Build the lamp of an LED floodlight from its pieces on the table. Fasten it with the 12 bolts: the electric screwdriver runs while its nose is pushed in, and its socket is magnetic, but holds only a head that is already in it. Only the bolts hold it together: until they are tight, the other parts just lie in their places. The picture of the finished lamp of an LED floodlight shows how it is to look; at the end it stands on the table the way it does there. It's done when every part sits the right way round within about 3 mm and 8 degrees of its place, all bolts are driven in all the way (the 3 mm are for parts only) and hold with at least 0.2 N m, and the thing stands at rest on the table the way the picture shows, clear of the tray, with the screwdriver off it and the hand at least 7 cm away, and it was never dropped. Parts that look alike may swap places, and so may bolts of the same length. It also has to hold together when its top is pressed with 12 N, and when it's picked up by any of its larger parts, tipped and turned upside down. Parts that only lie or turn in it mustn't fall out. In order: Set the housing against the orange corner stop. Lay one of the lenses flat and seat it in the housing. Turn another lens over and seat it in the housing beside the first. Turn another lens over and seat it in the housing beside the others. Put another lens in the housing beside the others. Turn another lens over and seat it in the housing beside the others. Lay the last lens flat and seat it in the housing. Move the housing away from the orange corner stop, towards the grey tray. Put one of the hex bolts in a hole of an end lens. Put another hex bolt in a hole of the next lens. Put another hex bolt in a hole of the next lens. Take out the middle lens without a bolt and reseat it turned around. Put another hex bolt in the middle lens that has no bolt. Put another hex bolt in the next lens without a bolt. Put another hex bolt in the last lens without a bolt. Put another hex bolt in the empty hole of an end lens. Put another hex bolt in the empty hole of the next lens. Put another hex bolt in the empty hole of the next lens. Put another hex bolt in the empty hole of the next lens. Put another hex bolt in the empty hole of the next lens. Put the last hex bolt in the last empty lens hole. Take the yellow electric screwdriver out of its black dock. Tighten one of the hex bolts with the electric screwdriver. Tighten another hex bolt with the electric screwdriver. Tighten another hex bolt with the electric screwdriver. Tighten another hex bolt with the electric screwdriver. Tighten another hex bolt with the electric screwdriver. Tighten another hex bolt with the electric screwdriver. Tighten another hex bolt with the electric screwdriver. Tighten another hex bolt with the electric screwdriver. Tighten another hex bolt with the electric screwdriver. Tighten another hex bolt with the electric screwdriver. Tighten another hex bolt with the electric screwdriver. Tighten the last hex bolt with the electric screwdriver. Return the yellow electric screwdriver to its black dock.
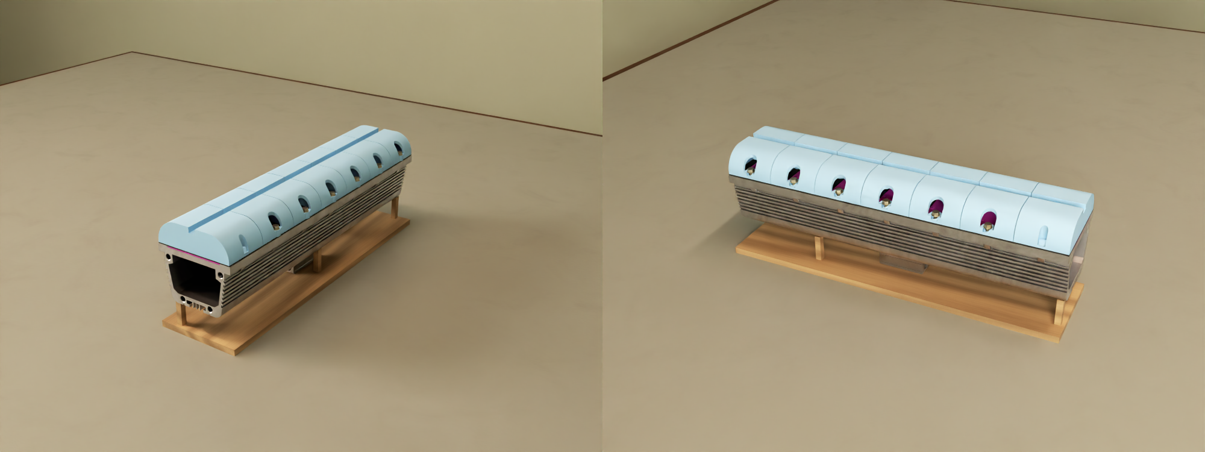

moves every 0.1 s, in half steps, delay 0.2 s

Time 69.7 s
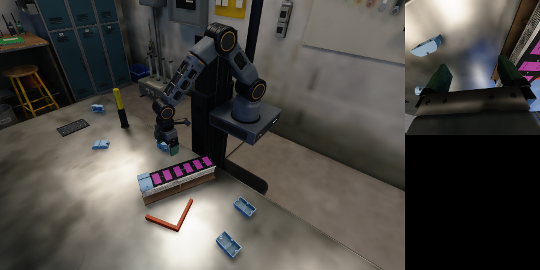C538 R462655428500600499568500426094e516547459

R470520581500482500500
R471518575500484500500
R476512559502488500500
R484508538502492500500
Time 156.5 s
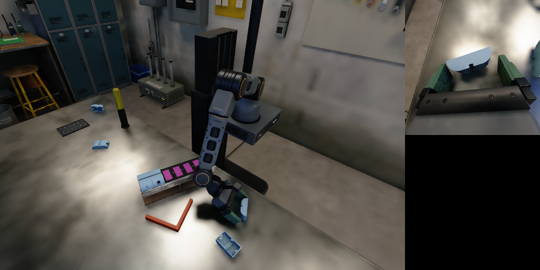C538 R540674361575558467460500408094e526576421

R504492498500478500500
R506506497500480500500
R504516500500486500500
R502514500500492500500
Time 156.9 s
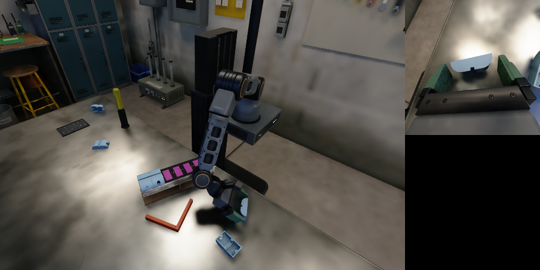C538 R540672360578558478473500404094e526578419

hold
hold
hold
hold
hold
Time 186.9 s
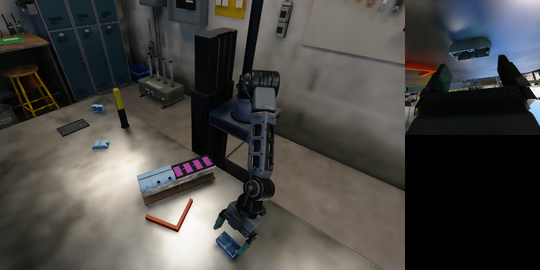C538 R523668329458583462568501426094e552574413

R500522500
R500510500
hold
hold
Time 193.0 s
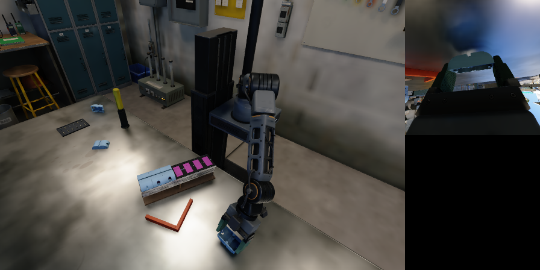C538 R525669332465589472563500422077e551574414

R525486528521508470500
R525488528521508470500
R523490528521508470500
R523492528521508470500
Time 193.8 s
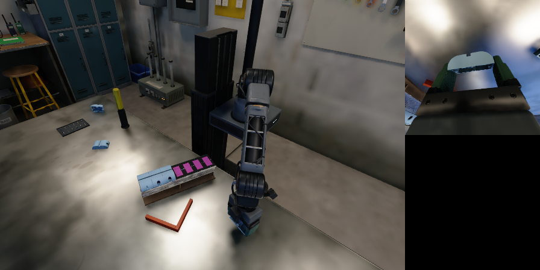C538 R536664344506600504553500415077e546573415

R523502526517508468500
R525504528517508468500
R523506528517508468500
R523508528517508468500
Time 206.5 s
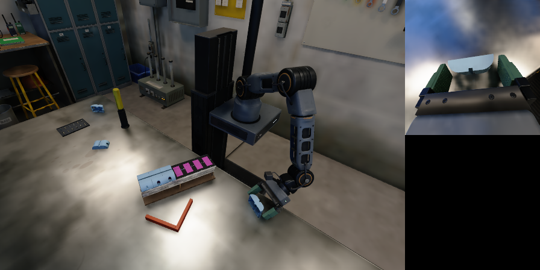C538 R554674365423557471465500594093e580571418

hold
hold
hold
hold
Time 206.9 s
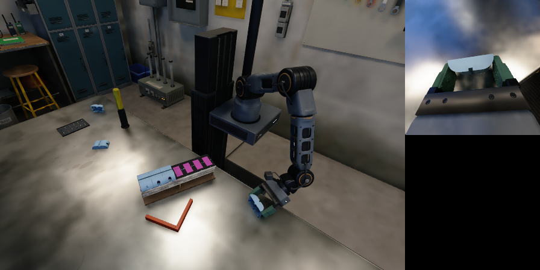C538 R554674365423557471465500594075e580571418

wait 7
R500498500
R498490500500500498500
R498482500501500494500
R494484499505500485500
R490490499510500477500
R486494501511500471500
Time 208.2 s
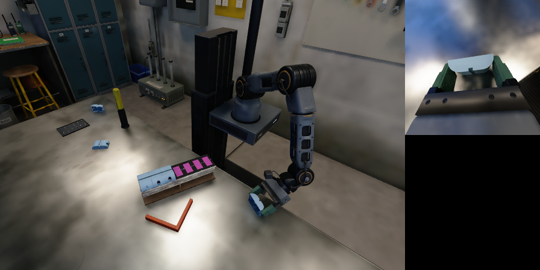C538 R554672365425560472465501594075e578567419

R484492502513500467500
R484494500513500465500
R486496499511500467500
R486496499513500467500
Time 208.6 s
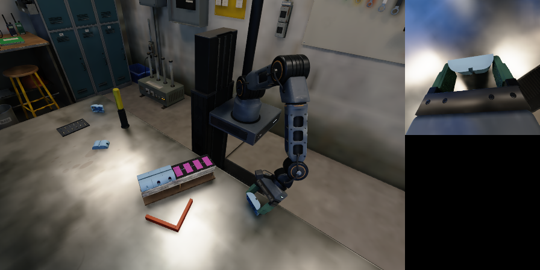C538 R550670365441578478465500594075e570560423

R486496499513500467500
R484498500513500467500
R484500502513500467500
R486500499511500467500
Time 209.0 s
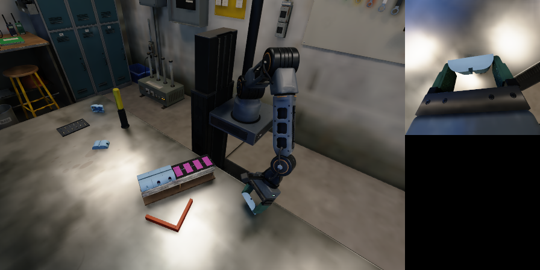C538 R547669365462592486465500594075e562557424

R486500499513500467500
R486502499513500467500
R486504499513498465500
R486506499513498465500
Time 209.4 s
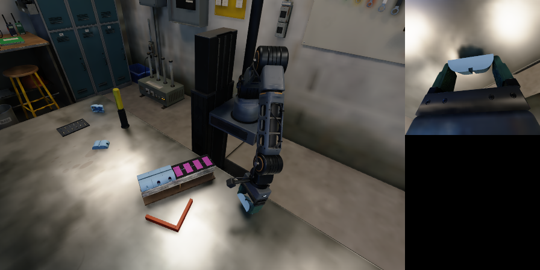C538 R544669365487599495465500594075e554558424

R486506499511500467500
R486504499511500467500
R486504499513500467500
R486508499513500467500
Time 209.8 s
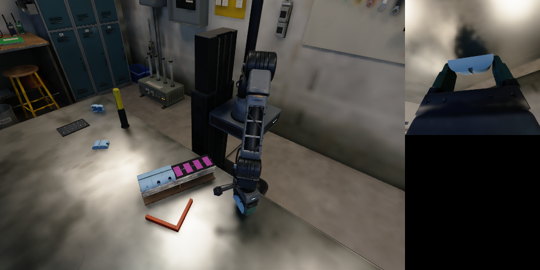C538 R540671365513599505465500594075e545563421

R486508499513500467500
R486510501511500467500
R486512501511500467500
R488510501509500473500
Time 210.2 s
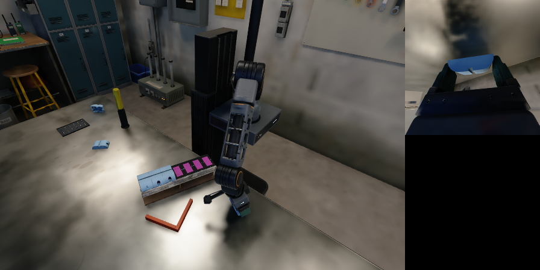C538 R537672365537592514465500594075e537572418

R492510499508500481500
R496512500505500489500
R498514500
R500508500
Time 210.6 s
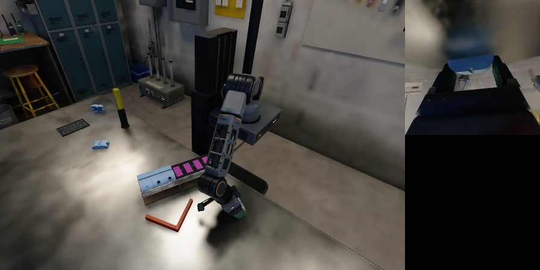C538 R535675365553582520465500594075e532580416

hold
R500502500
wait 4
R500502500500500500520
hold
hold
hold
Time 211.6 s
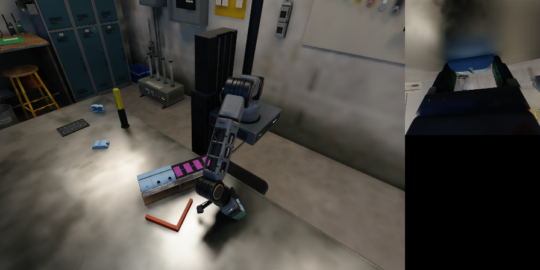C538 R535676365554582520464501593075e532581415

hold
hold
hold
hold
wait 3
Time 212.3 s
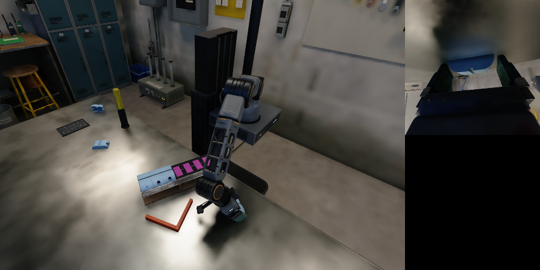C538 R535676365554582520464500593094e532581415

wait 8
R500498500
R500486500
R500470500500502500500
R500452496500508500500
R499438490500516500500
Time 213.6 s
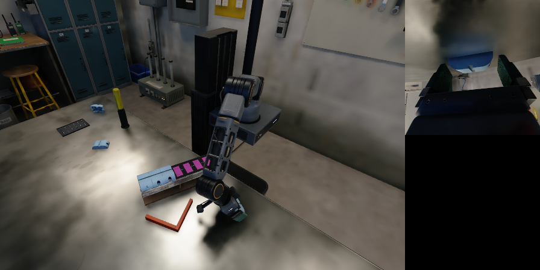C538 R535673365554582520465500594094e532579416

R497424486500526500500
R496418484500534500500
R496420482500536500500
R496426480500536500500
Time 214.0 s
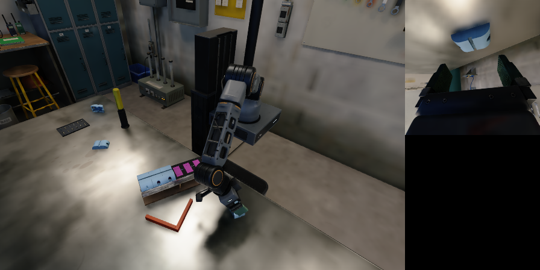C538 R534657362556582509483500599094e533568422

R496432480500538500500
R496438482500538500500
R496446484500536500500
R494454484500538500500
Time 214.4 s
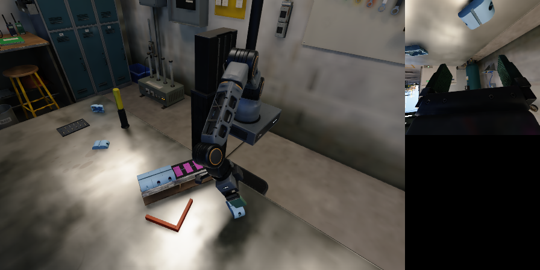C538 R533642358556582493512501599094e535558428

R495460486500536500500
R496462484500536498500
R497468486500536498500
R497470488500538500500
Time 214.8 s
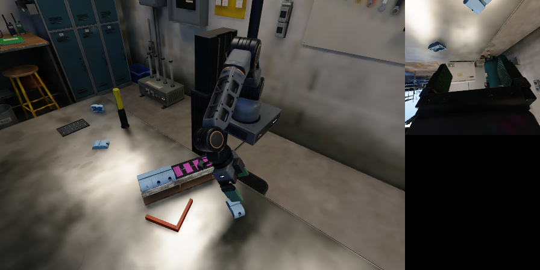C538 R532632355553582477539500592094e537552434

R499474490500538502500
R499478490500538500500
R497480490500536500500
R497482492500536500500
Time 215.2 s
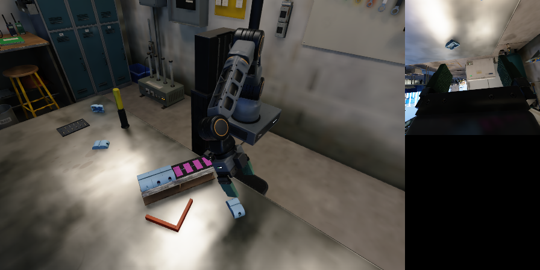C538 R532627352544582462565501576094e540546439

R499484492500538500500
R499488494500536500500
R498492496500536500500
R498494498500538500500
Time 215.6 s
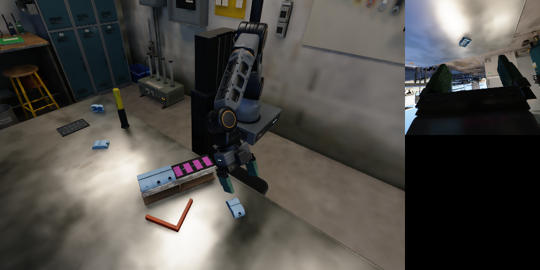C538 R531623351532582452583500555094e543542444

R498496498500538502500
R498500500500538502500
R498504502500536500500
R500506502500536500500
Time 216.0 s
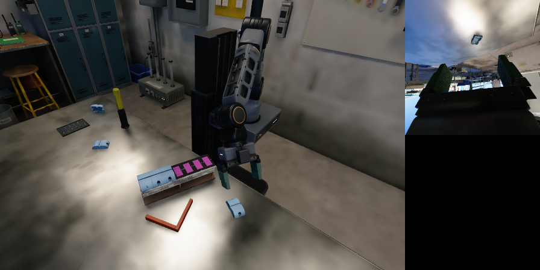C538 R531623350516582445596501528094e547540447

R500508504500538500500
R503512506500538500500
R501514506500538500500
R501518508500536500500
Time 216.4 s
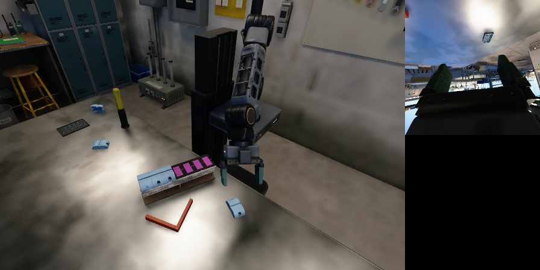C538 R531624351500582442600501500094e550538449

R501520510500536500500
R503520510500534500500
R503524510500534500500
R501526510500534500500
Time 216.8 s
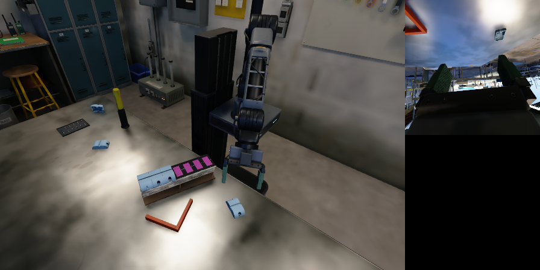C538 R531628353484581444597501474094e552538448

R501528510500536500500
R499532512500538500500
R501538514500538500500
R502542516500540500500
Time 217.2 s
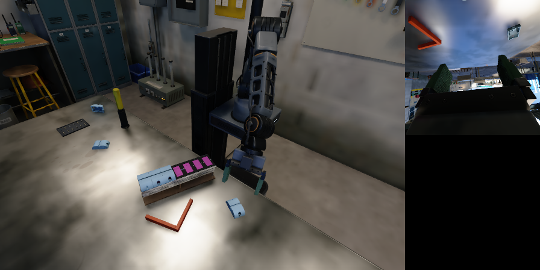C538 R532635355470581450586501449094e555540445

R504548516500538500500
R504556516500538500500
R504566518500538500500
R504574518500538500500
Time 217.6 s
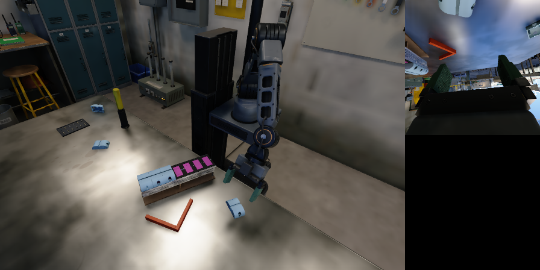C538 R532646359457581461568501427094e557545437

R504578518500538500500
R504578518500536500500
R504572516498530500500
R501564512500520500500
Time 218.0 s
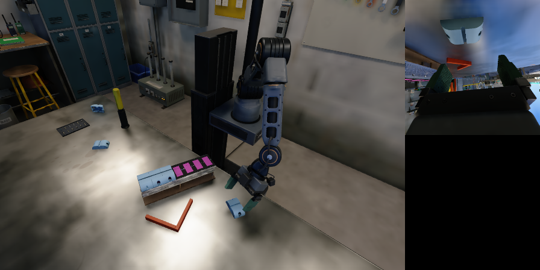C538 R533662362448581474545500410094e559554426

R501550506500510498500
R500536502
R500522500500500500500
hold
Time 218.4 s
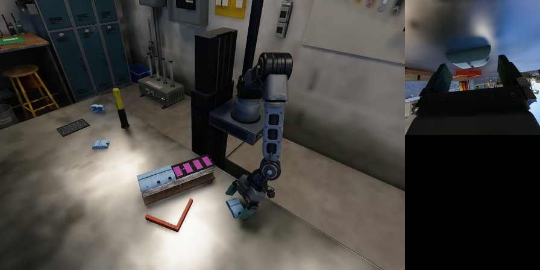C538 R533674364446582479535500406094e560562420

hold
hold
R500500500
hold
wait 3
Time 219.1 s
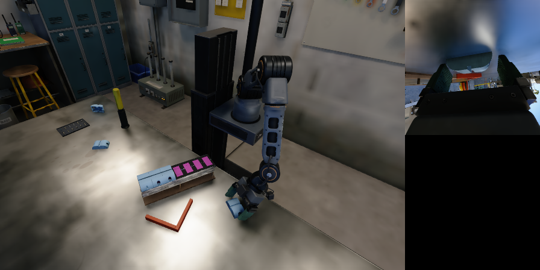C538 R533675364446581479535500406094e560563420

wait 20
R500502502
R502506504500500498466
R502506504
hold
hold
hold
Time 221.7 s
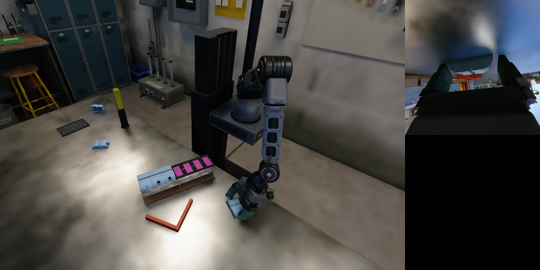C538 R533676365446582480535500406091e560563419

hold
hold
hold
hold
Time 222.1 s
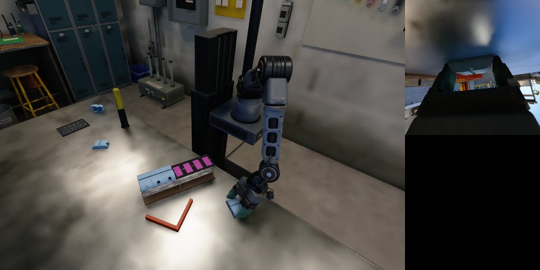C538 R534676365446582480535500406075e560563419

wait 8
R500498500
R498488500
R492476503
R479462510500498500500
R464450518
R448442527500498500500
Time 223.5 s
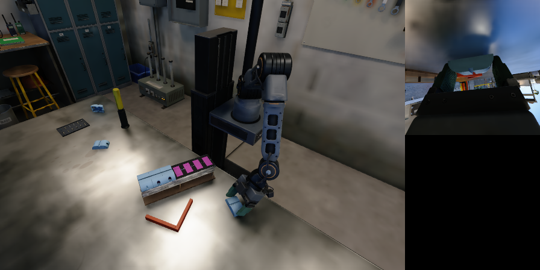C538 R531671365447582479536499407075e559559422

R437442534
R431446537500496502500
R427448539
R425452539500496502500
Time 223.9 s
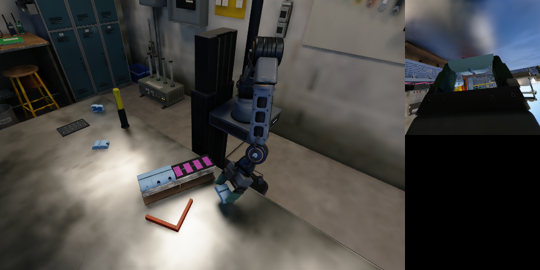C538 R518659372447582477538499408075e552549433

R424456542
R422464544500496500500
R422470544500496500500
R420476544
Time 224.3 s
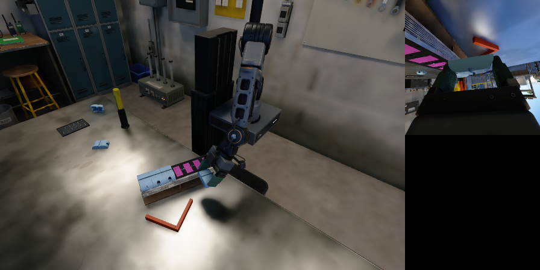C538 R501649382447582476541500409075e545542444

R418484544500496502500
R425500539
R439512532500498500500
R461520516
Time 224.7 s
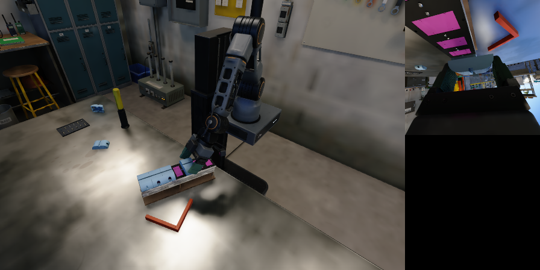C538 R484646391448581474544500410075e538540450

R482520502
R496512498
R500504500
hold
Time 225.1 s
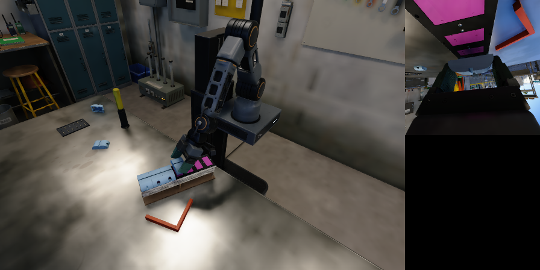C538 R478650393448581474544500410075e534542449

hold
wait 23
R498508498
R496516498
R496520498
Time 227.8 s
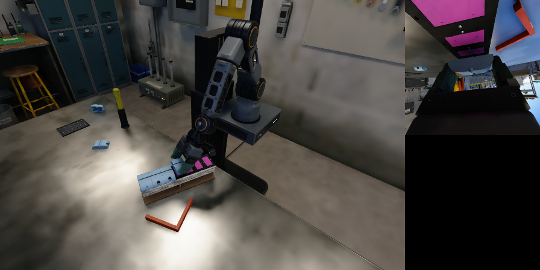C538 R478650393448581474544500410075e534543448

R496520500500500498500
R498516498
R498510498
R500506498
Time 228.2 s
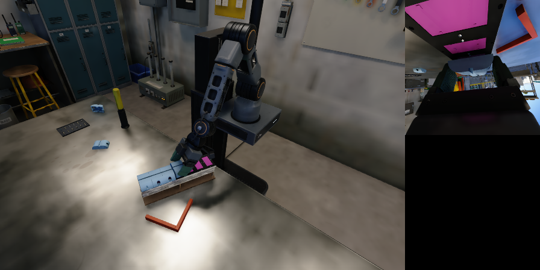C538 R477654393448582474544500410075e532545446

R498506500
hold
R498504498
hold
